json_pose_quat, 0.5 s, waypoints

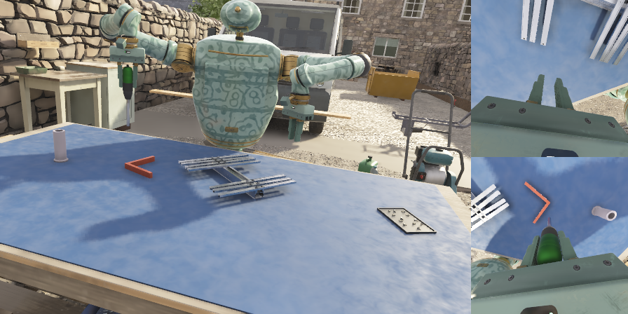R 480 -363 294, 0 0 -100, 31 -95 0, 34. L 480 229 163, 0 1 -100, -82 -57 0, 22. Base. Camera 1675 31 457, -95 0 -31, -3 100 9
{"right": {"position": [0.480, -0.363, 0.294], "rotation": [0.000, -0.987, -0.158, -0.001], "gripper": 0.034}, "left": {"position": [0.480, 0.229, 0.163], "rotation": [0.003, -0.885, 0.466, 0.001], "gripper": 0.022}, "base": [0.000, 0.000, 0.000]}

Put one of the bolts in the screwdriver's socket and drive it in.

{"right": {"position": [0.480, -0.361, 0.296], "rotation": [-0.001, -0.987, -0.158, -0.001], "gripper": 0.024}, "left": {"position": [0.480, 0.230, 0.162], "rotation": [0.002, -0.885, 0.466, 0.001]}, "base": [0.016, 0.094, -0.091]}
